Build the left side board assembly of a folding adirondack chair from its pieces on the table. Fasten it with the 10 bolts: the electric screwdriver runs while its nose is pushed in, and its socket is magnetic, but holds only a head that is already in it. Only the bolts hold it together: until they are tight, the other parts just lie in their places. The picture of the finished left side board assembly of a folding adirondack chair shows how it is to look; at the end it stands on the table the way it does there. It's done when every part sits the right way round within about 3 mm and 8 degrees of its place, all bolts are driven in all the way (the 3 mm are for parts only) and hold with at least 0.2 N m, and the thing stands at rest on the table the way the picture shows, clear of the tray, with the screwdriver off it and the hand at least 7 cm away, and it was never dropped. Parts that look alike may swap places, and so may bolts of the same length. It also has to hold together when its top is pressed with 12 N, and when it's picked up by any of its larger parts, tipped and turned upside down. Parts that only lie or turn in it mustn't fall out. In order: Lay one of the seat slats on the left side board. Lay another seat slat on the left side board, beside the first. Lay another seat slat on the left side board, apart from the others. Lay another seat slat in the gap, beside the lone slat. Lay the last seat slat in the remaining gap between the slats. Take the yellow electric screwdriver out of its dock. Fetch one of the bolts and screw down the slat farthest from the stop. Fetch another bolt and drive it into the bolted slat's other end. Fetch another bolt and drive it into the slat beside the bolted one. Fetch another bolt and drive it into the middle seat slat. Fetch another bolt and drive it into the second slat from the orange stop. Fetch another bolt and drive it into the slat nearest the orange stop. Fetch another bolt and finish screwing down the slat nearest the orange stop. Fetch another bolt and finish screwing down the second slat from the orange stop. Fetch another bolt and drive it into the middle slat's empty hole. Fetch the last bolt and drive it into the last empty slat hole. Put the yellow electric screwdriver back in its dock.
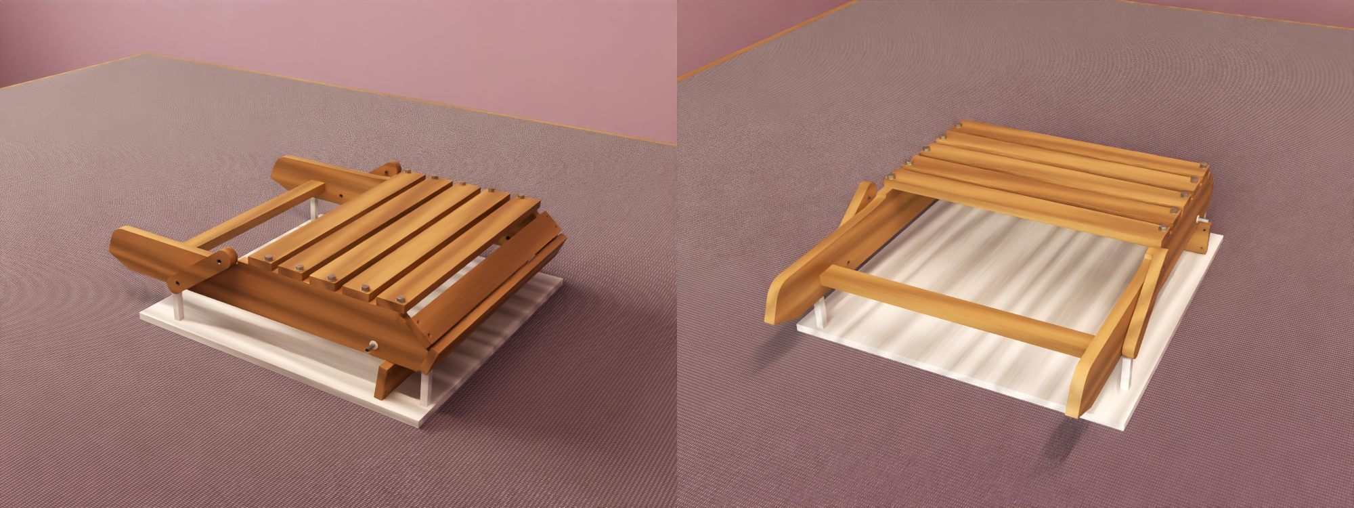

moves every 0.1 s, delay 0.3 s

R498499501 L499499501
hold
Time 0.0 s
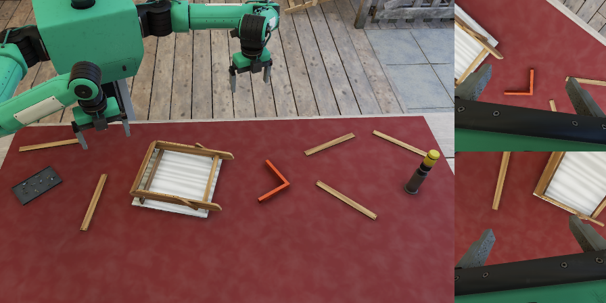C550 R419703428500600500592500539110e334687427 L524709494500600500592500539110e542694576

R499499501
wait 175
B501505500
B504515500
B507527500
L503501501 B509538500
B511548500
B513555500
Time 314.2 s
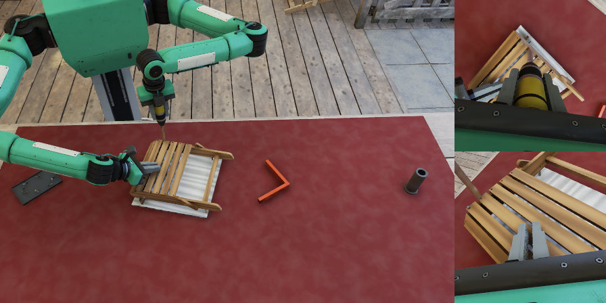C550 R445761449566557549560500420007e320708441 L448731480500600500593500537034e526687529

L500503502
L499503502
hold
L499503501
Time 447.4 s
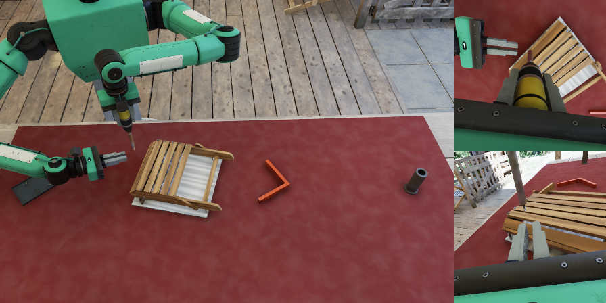C550 R420753455591516539539500408008e280732461 L428716460500600500593500537034e503677509

R544497492493494512500 L547504518
R544500492493494512500 L545506517
R544503492494494512500e560476482 L542508517
R541504492494494511500 L535508515e520508529
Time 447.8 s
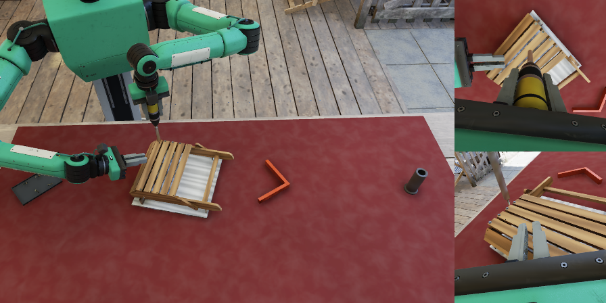C550 R438751451583533544547498412008e299723448 L449717468500600500593500537034e519680522

R537506492495494509500 L526509511
R530510494496495507500 L515507505
R521514496497497505500 L506506502
R511513497498498503500 L501503501
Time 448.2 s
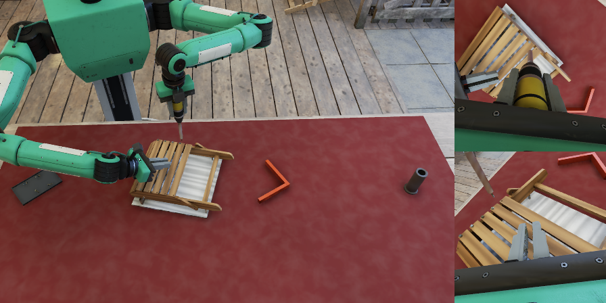C550 R457753447572551548556500417008e324712440 L466722475500600500593500537034e530684537

R504512499
R500508500
R499504500
hold
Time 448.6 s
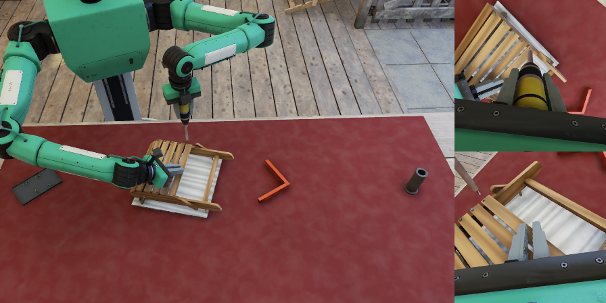C550 R465759445565557550560501420008e340712440 L469725476500600500593500537034e533686541

L499498500
hold
hold
hold
hold
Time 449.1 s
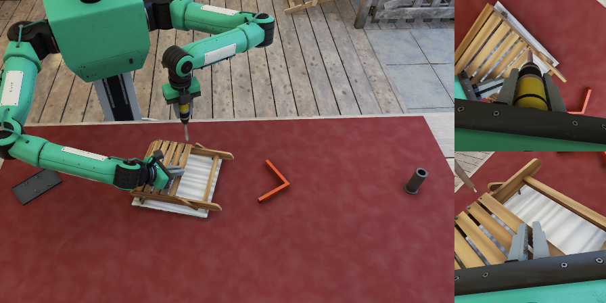C550 R466761445566557550560500420008e341713441 L469725476500600500593500537034e533686541

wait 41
L499501501
L498503502
L499504502
L499504501
L499504500
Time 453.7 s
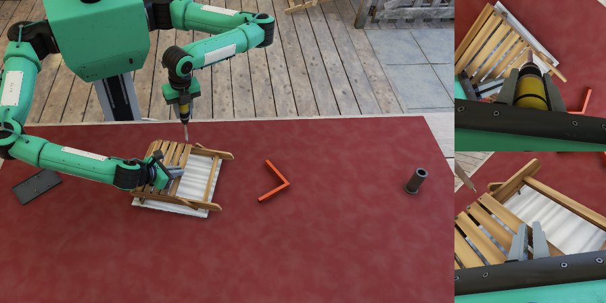C550 R466761445566557550560500420008e341713441 L469725476500600500593500537034e533686541

L499503500
L500503501
L500504501
L499504501
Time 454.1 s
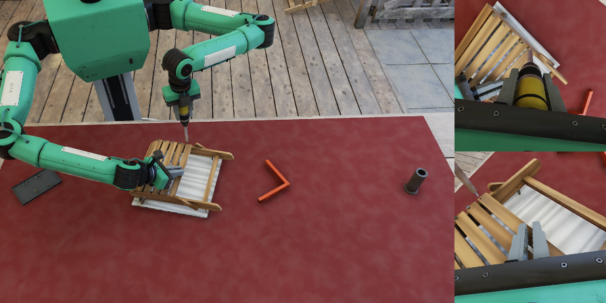C550 R466761445566557550560500420008e341713441 L469727476500600500593500537034e533687541

L499505500
hold
R499502501500500501500
hold
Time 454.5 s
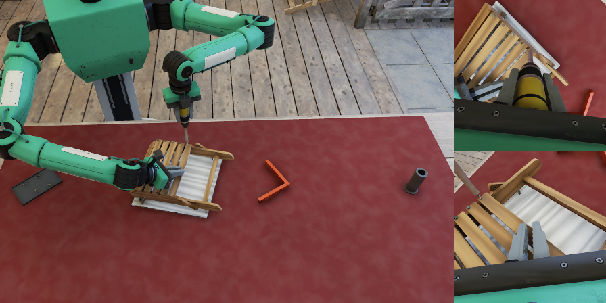C550 R465761445566557550560500420008e341713441 L469729476500600500593500537034e533688541

L500503501
L499500501
L499501501
L499502501
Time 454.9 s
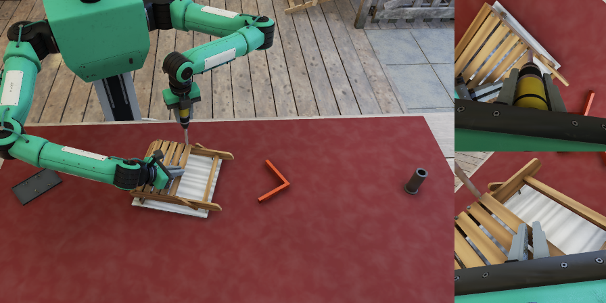C550 R465761445565557550560501420008e341713441 L469730476500600500593500537034e533689541

hold
L500503500
L500503501
L500503501
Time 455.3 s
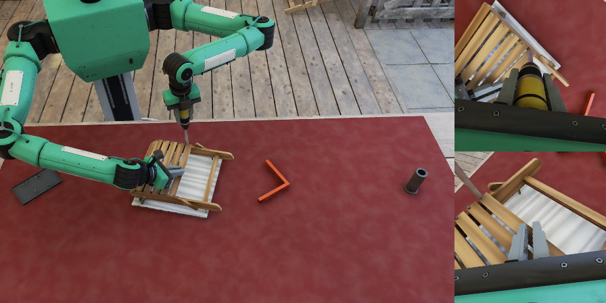C550 R465761445565557550560501420008e341713441 L469731476500600500593500537034e533689541

L499503502
hold
L499504501
hold
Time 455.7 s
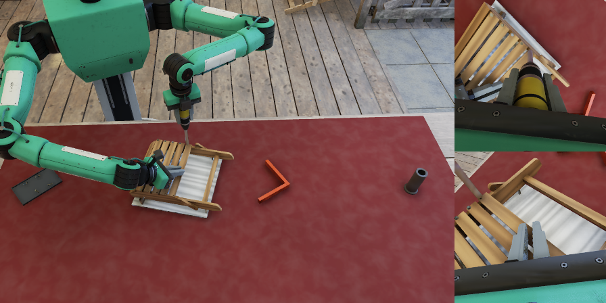C550 R465761445565557550560501420008e341713441 L469731476500600500593500537034e533689541

hold
L499503500
hold
L499504500
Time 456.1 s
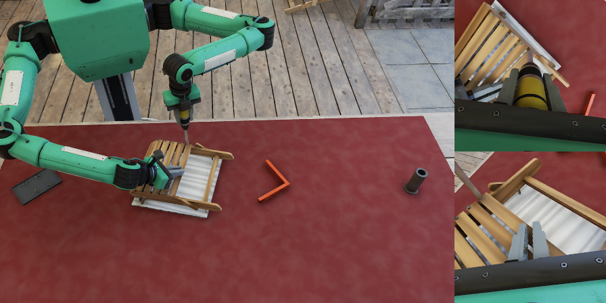C550 R465761445565557550560501420008e341713441 L469732476500600500593500537034e533689541

L500504500
hold
hold
hold
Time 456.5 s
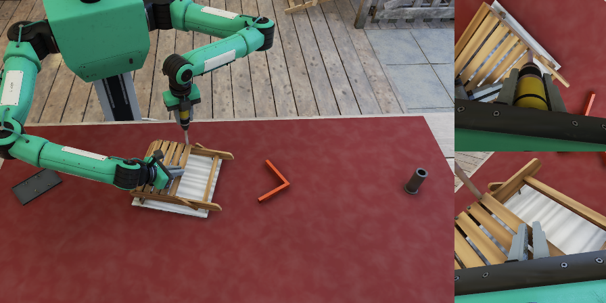C550 R465761445565557550560501420008e341713441 L469732476500600500593500537034e533690541

hold
Le495548492
hold
hold
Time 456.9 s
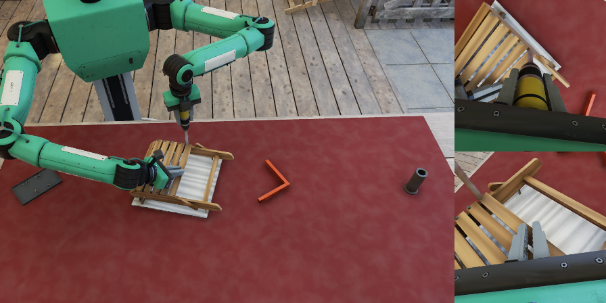C550 R465761445565557550560501420008e341713441 L469732476500600501593500537034e533690541

L500503501
hold
hold
L499504500
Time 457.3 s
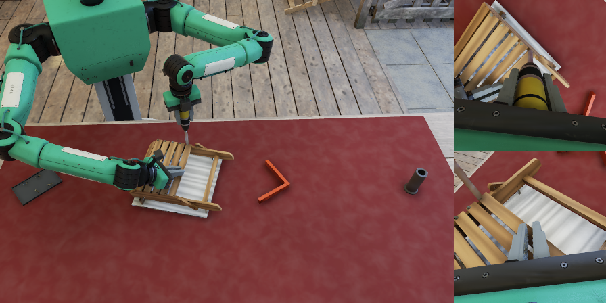C550 R465761445565557550560501420008e340714440 L469732475500600501593500537034e532701539

hold
hold
hold
hold
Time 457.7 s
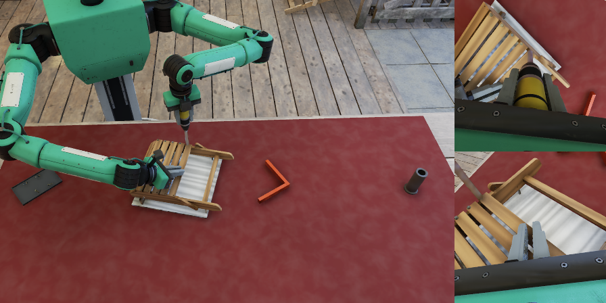C550 R465761445565557550560501420008e341714440 L469732476500600500593500537034e532701539

L500504501
hold
hold
hold
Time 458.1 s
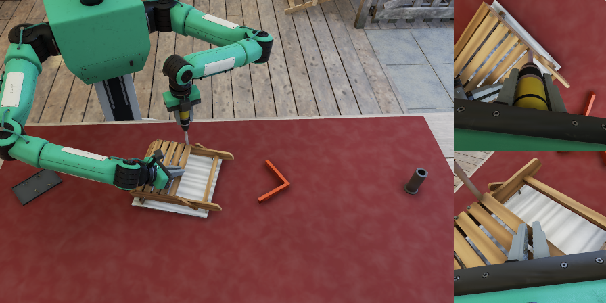C550 R465761445565557550560501420008e341714440 L469732476500600500593500537034e532701539

hold
L499504500
hold
hold
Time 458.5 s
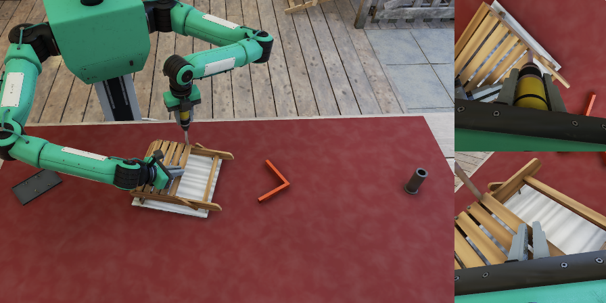C550 R465761445565557550560501420008e341714440 L469733476500600500593500537034e532701539

hold
hold
L500504501
hold
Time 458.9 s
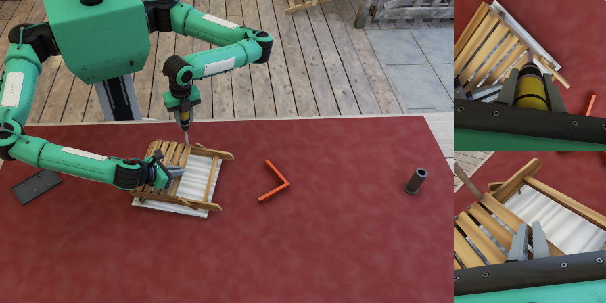C550 R465761445565557550560501420008e341714440 L469733476500600500593500537034e532701539

hold
hold
hold
hold
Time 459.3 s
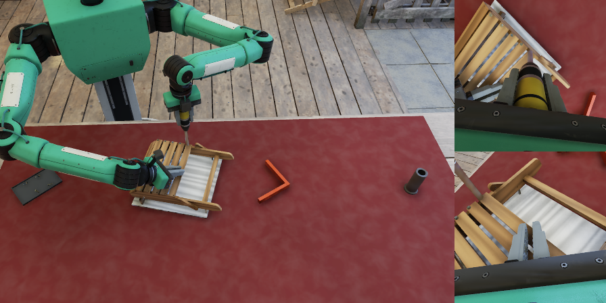C550 R465761445565557550560501420008e341714440 L469733476500600500593500537034e532702539

hold
hold
hold
Le496523495
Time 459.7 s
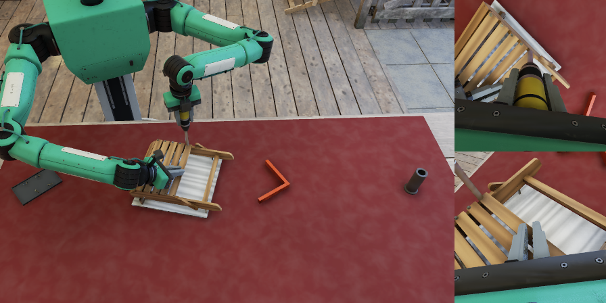C550 R465761445565557550560501420008e341714440 L469733476500600500593500538034e532702539

hold
hold
hold
hold
hold
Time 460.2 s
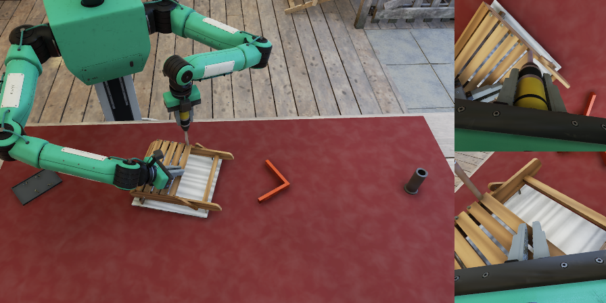C550 R465761445565557550560501420008e340715440 L469733476500600500593500538034e531707538

hold
hold
hold
hold
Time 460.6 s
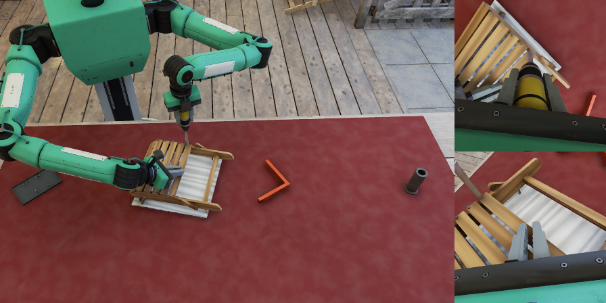C550 R465761445565557550560501420008e340715440 L469733476500600500593500538034e531707538

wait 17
L499502500
L499500501e501495500
Re502501500 L499498501e502490502
L499495501e501490501
L499494501e500488501
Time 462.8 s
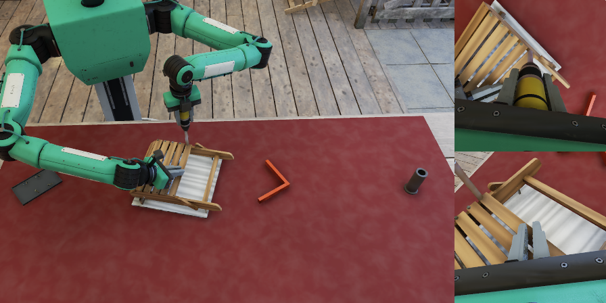C550 R465761445565557550560501420008e340715440 L469733476500600500593500537034e531707538

Re502502501 L499490501e500488500
L499487500e500485500
L499488500
R499499501 L499487500e500486500
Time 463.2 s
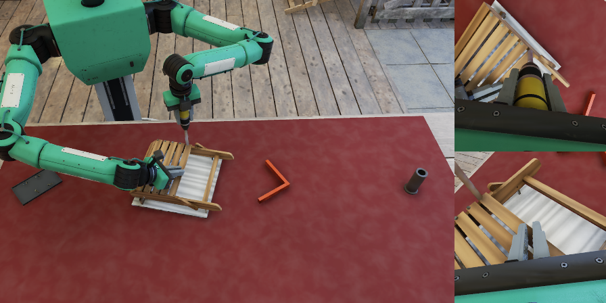C550 R465761445565557550560501420008e340714440 L469731476500600500593500537034e532702538

R499496502e501501500 L499489501e500485501
R495490501498499500500 L500491501
R487485500495498500500
R478481498492495499500
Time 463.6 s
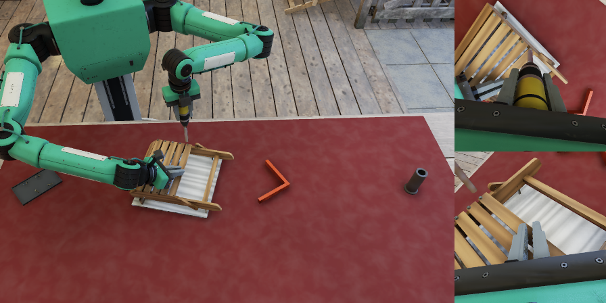C550 R465760445565557550560501420008e340713440 L469726475500600500593500537034e532696538

R469482499488492499500
R461483498485489500500
R454485499483487500507
R450488499482486500500e464480502
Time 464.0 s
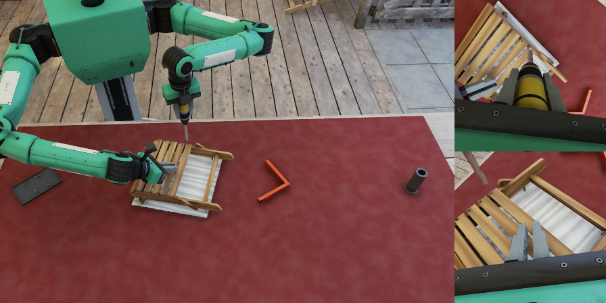C550 R459755445563561548564493424008e335710439 L469725475500600500593500537034e532693539

R448489498482485501500
R447491498483484501500
R446493497483483502500
R446494497483482502500
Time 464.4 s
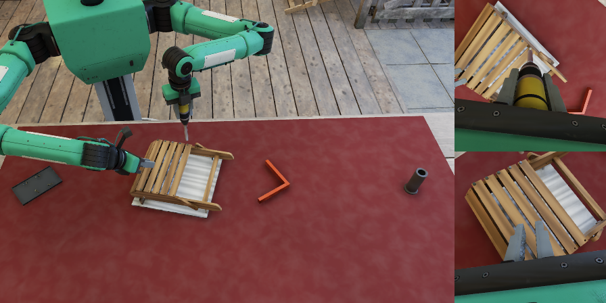C550 R438748443554573541578475442015e320700439 L469725475500600500593500537034e532693539

R447496497484482502500e466489511 L499498501
R447501497485482503500
R447505498485481504500
R448509497486481504500
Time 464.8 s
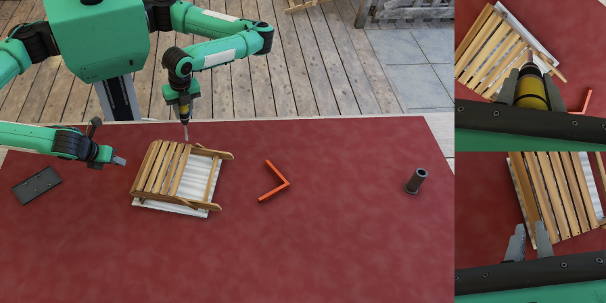C550 R415746442544584533589465472015e302695443 L469725475500600500593500537034e532693539

R449512496487481505500
R449514496488480505500e472500515
R450516496488480505500
R449518497489481506500
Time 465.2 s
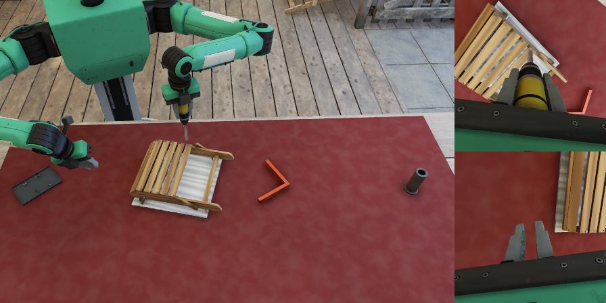C550 R392749440531592524594467505015e286693449 L469725475500600500593500537034e532693539

R449520497490481507500
R451520496490481507500
R453520497491481507500
R456521498493482507500
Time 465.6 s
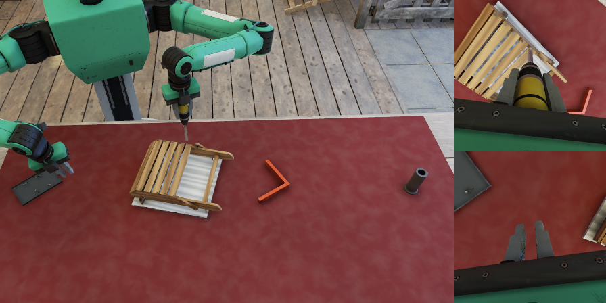C550 R369756438518597515590477538015e273694458 L469725475500600500593500537034e532693539

R459523498493484507500
R467523498494487505500
R476521498496490504500
R486516498498494503500
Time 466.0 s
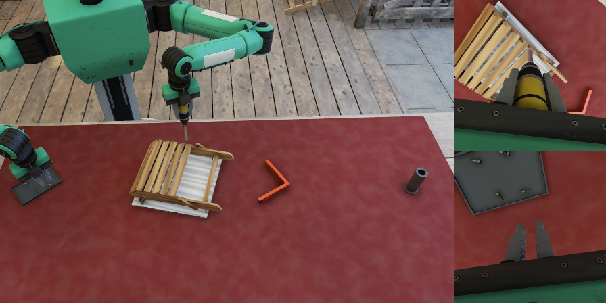C550 R349766436506600505576492564015e262697467 L469725475500600500593500537034e532693539

R494511500
R498505501499499501500
hold
R500499501500500500500
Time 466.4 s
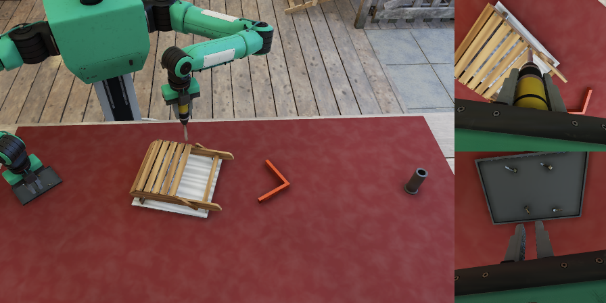C550 R340775435500600501568499574015e257699472 L469725475500600500593500537034e532693539

hold
hold
hold
hold
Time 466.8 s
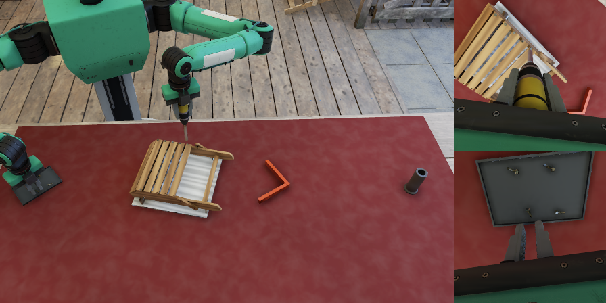C550 R340776435500600501567500574015e257700472 L469725475500600500593500537034e532693539

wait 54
R501499501499500499497
R501500502496501496500
R500502503493501493497
R499503503488501488500
R499504502485502484500
R499505502485502483500
